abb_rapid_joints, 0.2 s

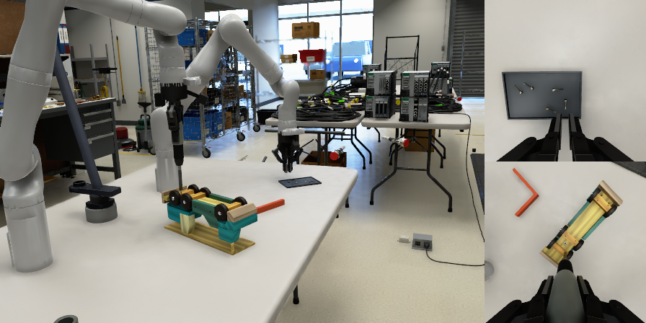R joints 35 18 -22 89 7 75 -36, 321 -5 297, -1 0 -100, 36 -93 0, 35. L joints -10 41 29 100 -26 46 102, 475 555 70, -1 0 -100, -77 -63 1, 10. Camera 990 -1062 509, -39 89 -24, 92 39 -4
T_ROB_R: MoveAbsJ [34.7,17.7,-22.1,88.9,6.5,75.2,-36.4], vmax, fine, tool0;
T_ROB_R: g_MoveTo 34.9;
T_ROB_L: MoveAbsJ [-10.4,41.1,28.6,100.0,-26.1,45.6,102.2], vmax, fine, tool0;
T_ROB_L: g_MoveTo 10.0;

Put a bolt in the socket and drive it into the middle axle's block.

T_ROB_R: MoveAbsJ [34.7,17.7,-22.1,89.1,6.6,75.0,-36.3], vmax, fine, tool0;
T_ROB_R: g_MoveTo 25.4;
